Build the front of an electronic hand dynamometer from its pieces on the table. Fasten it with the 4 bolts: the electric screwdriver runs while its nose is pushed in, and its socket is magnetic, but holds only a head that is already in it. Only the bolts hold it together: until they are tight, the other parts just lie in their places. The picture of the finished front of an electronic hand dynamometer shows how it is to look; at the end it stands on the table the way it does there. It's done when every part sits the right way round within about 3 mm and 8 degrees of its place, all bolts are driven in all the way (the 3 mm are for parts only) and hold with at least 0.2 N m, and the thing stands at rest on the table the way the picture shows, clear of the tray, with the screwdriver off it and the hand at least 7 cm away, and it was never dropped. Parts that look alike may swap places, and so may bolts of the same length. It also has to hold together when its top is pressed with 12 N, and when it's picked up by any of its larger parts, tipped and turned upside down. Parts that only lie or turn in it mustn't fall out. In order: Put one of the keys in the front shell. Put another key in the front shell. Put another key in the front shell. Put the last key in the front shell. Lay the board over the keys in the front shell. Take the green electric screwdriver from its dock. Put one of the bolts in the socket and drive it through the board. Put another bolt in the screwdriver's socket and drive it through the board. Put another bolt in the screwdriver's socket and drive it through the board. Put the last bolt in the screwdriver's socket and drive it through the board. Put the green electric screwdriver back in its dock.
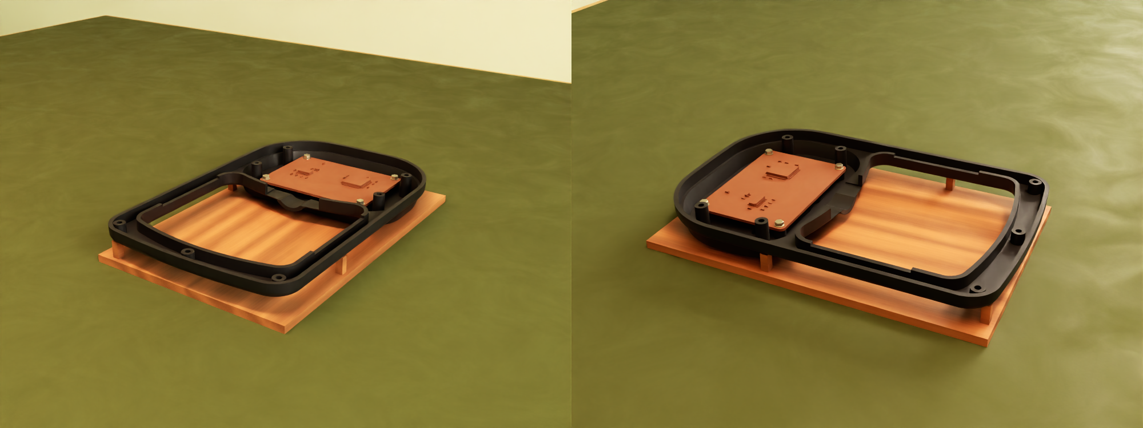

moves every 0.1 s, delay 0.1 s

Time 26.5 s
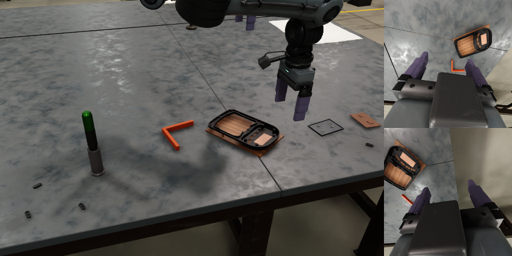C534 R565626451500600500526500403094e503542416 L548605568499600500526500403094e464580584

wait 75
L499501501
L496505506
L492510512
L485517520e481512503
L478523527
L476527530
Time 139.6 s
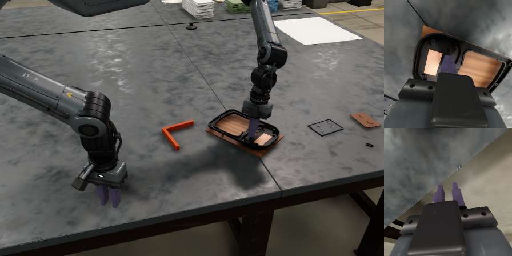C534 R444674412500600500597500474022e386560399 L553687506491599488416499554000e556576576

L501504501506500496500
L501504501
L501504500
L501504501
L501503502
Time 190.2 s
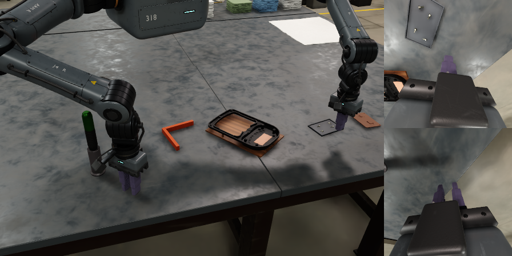C534 R455674424499600500587501450022e390572426 L631678504507600506564500423000e615567560

hold
L500500500
hold
hold
hold
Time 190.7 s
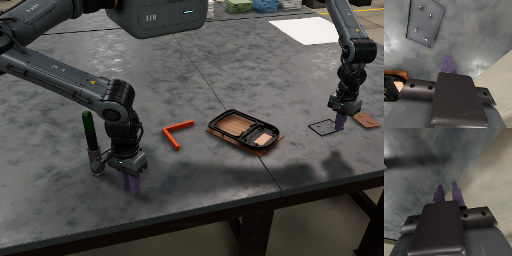C534 R456674424500600500587500450022e391572426 L631678504507600506564500423000e615567560

hold
hold
L500500500500500500540
L504500504500497500540
L508500508499494500540
L515500515499489500540
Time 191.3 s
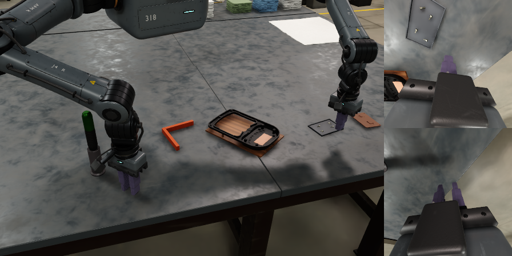C534 R456674424500600500587500450022e391572426 L633678506507600505568499426002e615567562

L521499520499485500540
L524500523499482501540
L524501524498481501540
L525501524498482500540
L526501525499482500527
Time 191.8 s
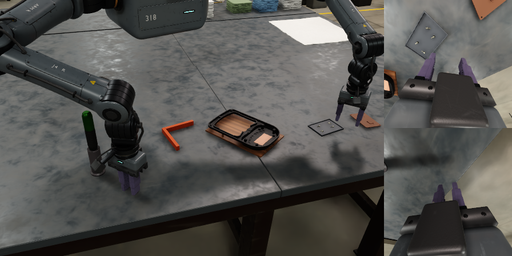C534 R456674424500600500587500450022e391572426 L646678518504600504588498452074e615568570

L526501524499482500500
L526500523498482500500
L526500523498481500500
L526501522499481500500
L525504522499482500500
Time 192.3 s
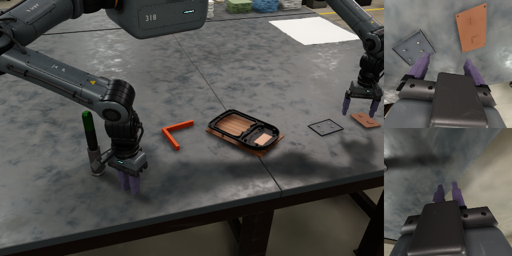C534 R456674424500600500587500450022e391572426 L661678531502600503599498486086e615569573

L525506522498482500500
L524507522498482500500
L524507521499482500500
L519507517499486500500
L513506511499490500500
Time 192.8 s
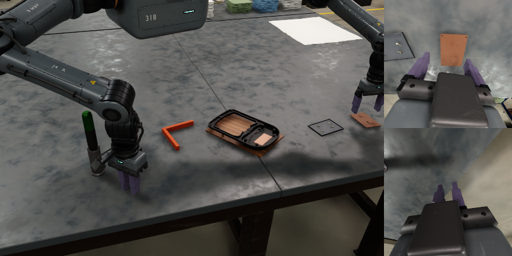C534 R456674424500600500587500450022e391572426 L674682542501600501598499519086e614574569

L507503506
L503501502
hold
hold
hold
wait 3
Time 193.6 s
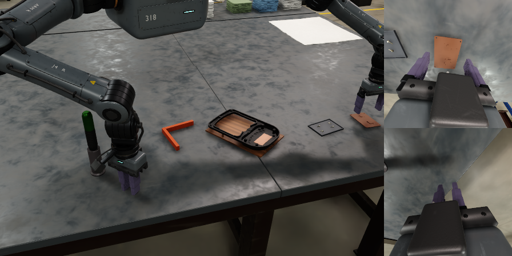C534 R456674424500600500587500450022e391572426 L675683544501600500597499523086e614576567

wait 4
L500500500500499500500
hold
hold
hold
L499504499500500501497
L499511497499498504507
L500515496499497505500
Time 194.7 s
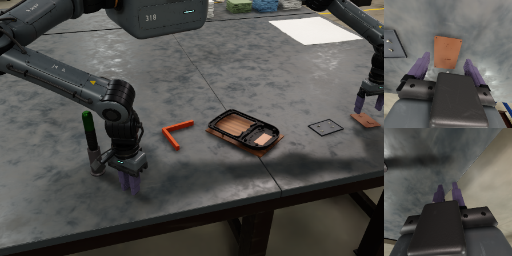C534 R456674424500600500587500450022e391572426 L675684544499600500597500524086e613579563

L500515495499497504500e493521472
L500512497
L500509500
L500507501
L500506500
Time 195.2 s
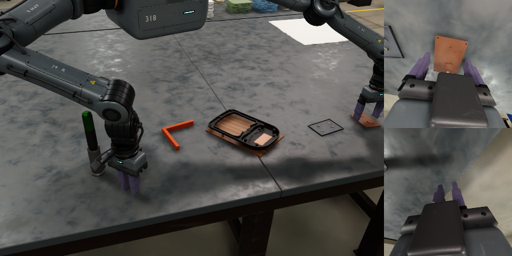C534 R456674424500600500587500450022e391572426 L675691542494600499596506527083e611586554

L500504499
L500503500
L501503501
L500503500
L500503499
